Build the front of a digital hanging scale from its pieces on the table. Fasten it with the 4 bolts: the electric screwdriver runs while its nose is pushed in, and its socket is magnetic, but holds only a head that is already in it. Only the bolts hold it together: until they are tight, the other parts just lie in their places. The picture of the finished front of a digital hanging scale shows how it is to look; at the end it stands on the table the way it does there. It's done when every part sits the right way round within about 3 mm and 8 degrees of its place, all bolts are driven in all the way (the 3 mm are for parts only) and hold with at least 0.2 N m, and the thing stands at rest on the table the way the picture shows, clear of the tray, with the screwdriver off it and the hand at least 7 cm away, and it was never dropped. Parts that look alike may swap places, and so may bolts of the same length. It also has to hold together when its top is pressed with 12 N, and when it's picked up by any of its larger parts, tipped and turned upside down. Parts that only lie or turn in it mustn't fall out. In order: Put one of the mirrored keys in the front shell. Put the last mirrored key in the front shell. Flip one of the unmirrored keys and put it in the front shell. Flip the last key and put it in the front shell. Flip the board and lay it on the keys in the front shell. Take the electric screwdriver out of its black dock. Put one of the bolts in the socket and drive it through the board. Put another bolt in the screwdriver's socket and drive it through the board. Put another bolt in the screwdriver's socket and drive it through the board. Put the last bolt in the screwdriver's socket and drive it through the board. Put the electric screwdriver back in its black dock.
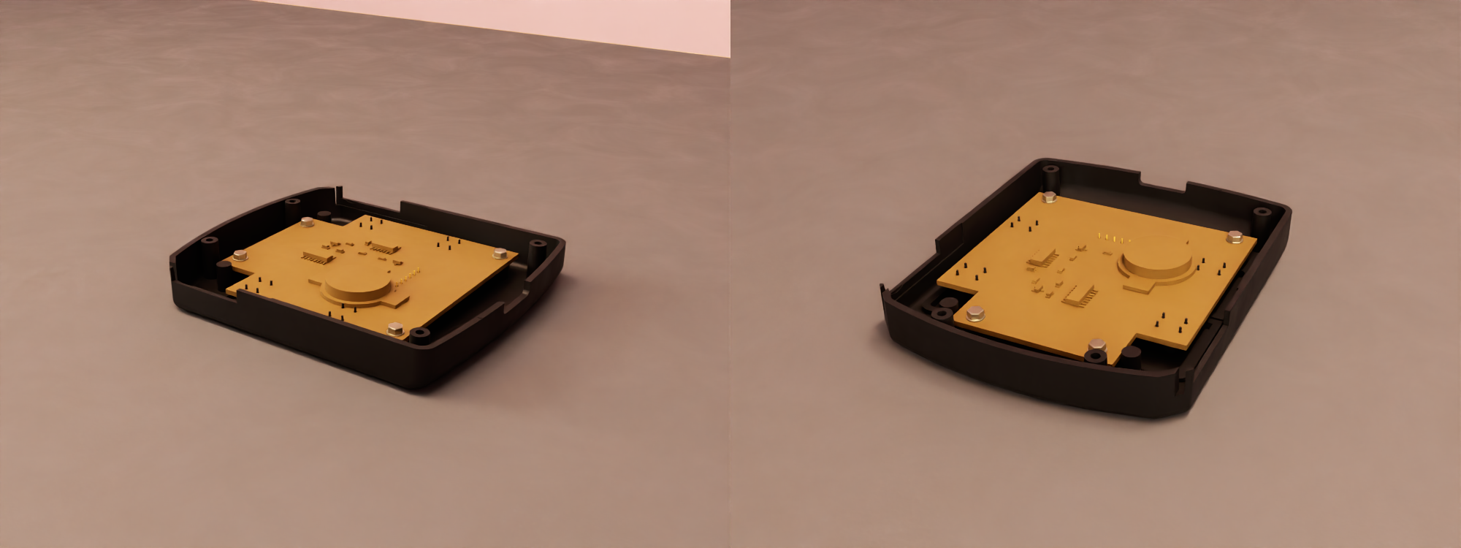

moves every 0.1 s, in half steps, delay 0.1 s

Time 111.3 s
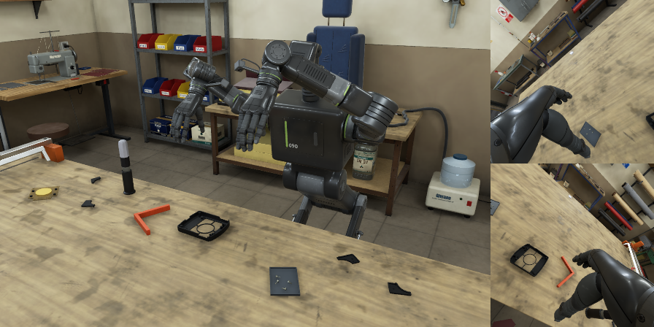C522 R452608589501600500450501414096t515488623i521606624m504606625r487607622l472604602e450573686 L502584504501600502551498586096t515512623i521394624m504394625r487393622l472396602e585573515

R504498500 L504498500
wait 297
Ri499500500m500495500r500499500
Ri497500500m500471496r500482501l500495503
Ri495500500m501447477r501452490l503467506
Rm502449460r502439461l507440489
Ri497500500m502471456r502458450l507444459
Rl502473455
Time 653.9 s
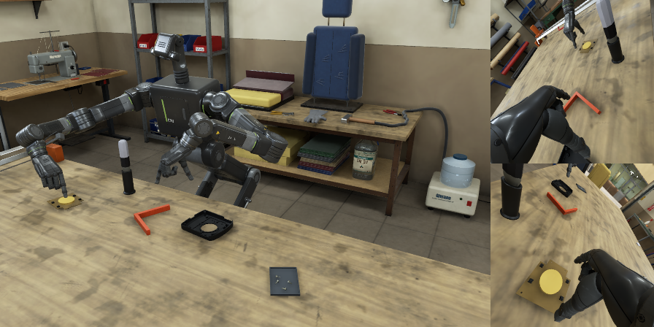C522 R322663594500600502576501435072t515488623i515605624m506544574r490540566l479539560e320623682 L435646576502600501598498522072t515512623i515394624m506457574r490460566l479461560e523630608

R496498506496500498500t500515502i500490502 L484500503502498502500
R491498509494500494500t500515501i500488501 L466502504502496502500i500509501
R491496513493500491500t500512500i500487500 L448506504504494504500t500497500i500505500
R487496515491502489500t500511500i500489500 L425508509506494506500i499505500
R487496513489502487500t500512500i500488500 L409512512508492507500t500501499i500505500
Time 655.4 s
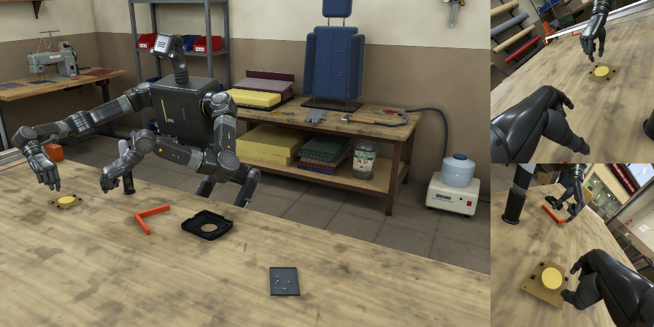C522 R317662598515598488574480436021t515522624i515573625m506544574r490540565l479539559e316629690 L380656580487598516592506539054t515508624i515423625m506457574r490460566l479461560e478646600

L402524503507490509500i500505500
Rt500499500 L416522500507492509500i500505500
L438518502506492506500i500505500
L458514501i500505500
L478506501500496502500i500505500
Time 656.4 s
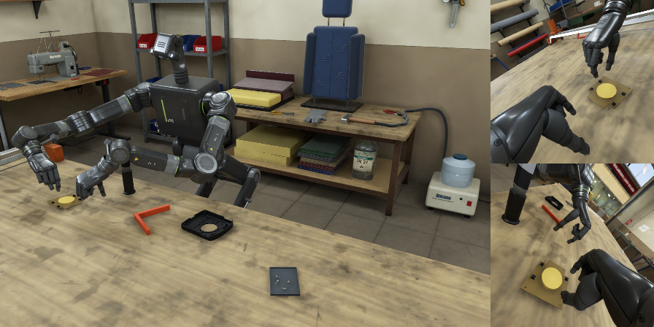C522 R317662598515598488574480436025t515519624i515574625m506544574r490540566l479539560e316629690 L355663581479595522587508548046t515508624i516440626m506457574r490460566l479461560e458648604

Li501506500
Li500506500
Lt500495501i501505498
Lt500479503i503518492m500500498r500500498l500500498
Lt501462501i506529483m500500497r500500497
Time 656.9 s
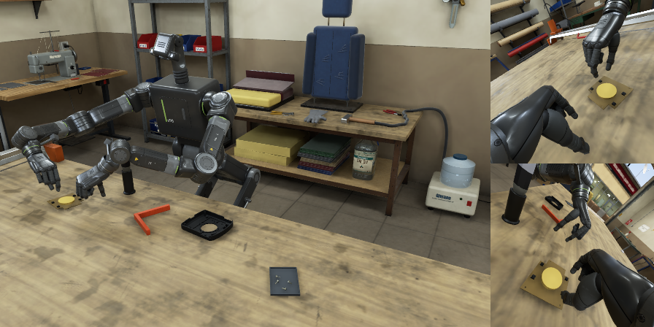C522 R317662598515598488574480436025t515519624i515574625m506544574r490540566l479539560e316629690 L355663581479595522587508548037t515505625i517450624m506457574r490460566l479461560e458648604

Lt502452495i507533476m500500497r500500497l501500497
Lt502465493i505520484m500500497r500500497
Lt504462481i503514490m500500497r500500497l501499497
Lt505462481m500500497r500500497
Lt508466483m500500497r500500497l500500498
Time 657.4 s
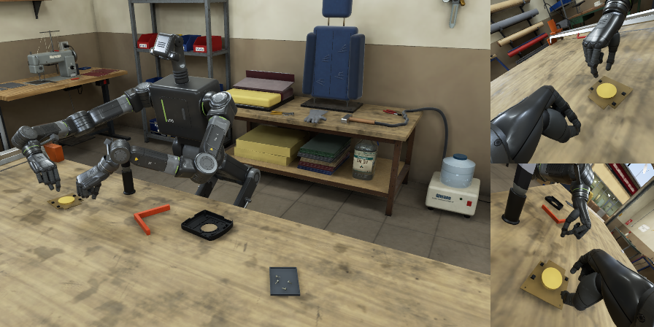C522 R317662598515598488574480436025t515519624i515574625m506544574r490540566l479539560e316629690 L355663581479595522587508548000t511461621i522476612m506456569r490460561l479460555e458648604

Lt506487493m500500497r500499497l500500498
Lt506491496m500500497l500500498
Lm500500497r500499498l500500498
Lt505493498l500499498
Lm500499498r499499498
Ll500499499
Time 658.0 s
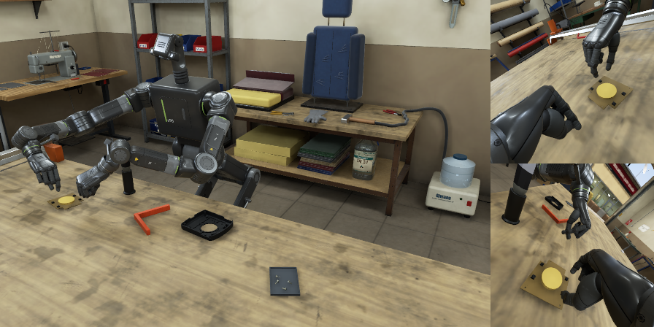C522 R317662598515598488574480436025t515519624i515574625m506544574r490540566l479539560e316629690 L355663581479595522587508548000t513450615i522475612m506456564r490459557l479459552e458648604

Lm500499499r499499499l500499499
hold
Lr500499500
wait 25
R502498504498500498500 L496498504
R501502508496500496500 L487502507
R499506516493500489500e491514521 L471508514
R497512522487502485500 L456516521
R496518530483502481500 L444520524i502510492
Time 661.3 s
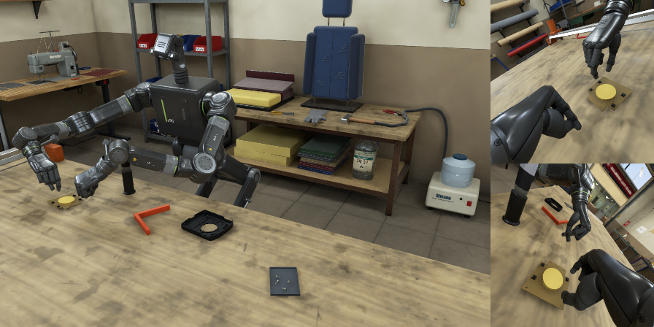C522 R318662599518597485573477436025t515519624i515574625m506544574r490540566l479539560e315630692 L352664582479595522587508548000t513451616i522476612m506455563r490457556l478458551e456648604

R498524536480500477500 L440520524
R498526536479500479500 L444520522t505493496i503511490
R498526530481500481500 L452520523
R501522520487500487500 L463518518
R503520512493500491500 L475518512i502510492
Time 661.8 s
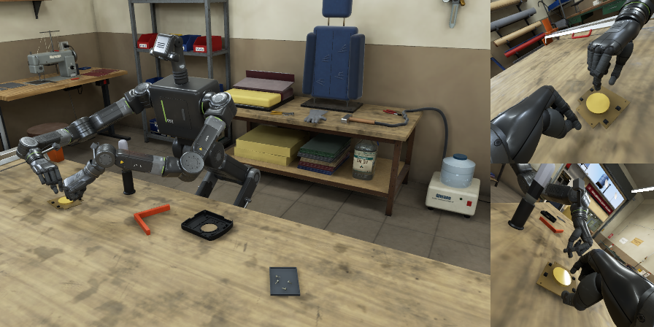C522 R317667605532590472568457440025t515519624i515574625m506544574r490540566l479539560e313640703 L340669587479595522587508548000t513450615i522475612m506455563r490457556l478458551e444648609

R506516504 L485520507t504494497i502509492
R506512500 L494520504i502510491
R506508498 L500516502i503511490
R502504498 L504510500i502509492
R502502498 L504504500
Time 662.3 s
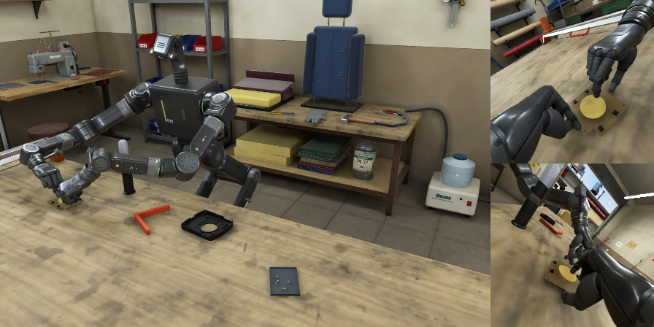C522 R317672607537587468566451442025t515519624i515574625m506544574r490540566l479539560e314643705 L335675589479595522587508548000t513450615i522476611m506455563r490457556l478458551e441649611

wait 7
Rt500498501
Rt499498501
hold
hold
hold
Lt504496498i501507494
R506500498 Lt503503502i500502499r500499499
R510500495 Lt503510505i499496504m500500499
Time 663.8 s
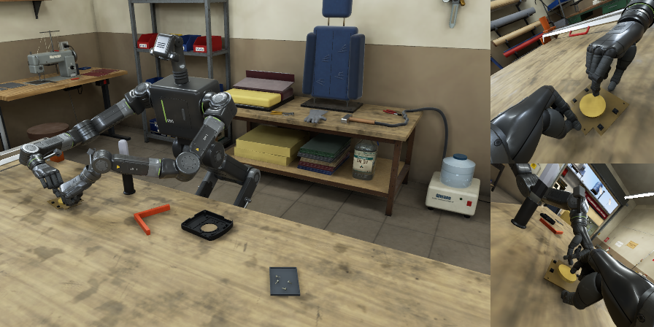C522 R317672607537587468566451442024t515520625i515574625m506544574r490540566l479539560e314643704 L335675589479595522587508548000t513450615i522476611m506455563r490457556l478458551e441650611

R517500489t499498500 L504498502t503514506i498491506
R519502487t499498500 Lt503514505i498492505
R519500487 Lt503515504i498491505
R519500489 Lt505515504i500488507m500500501
R519498489 Lt506515504i500488507
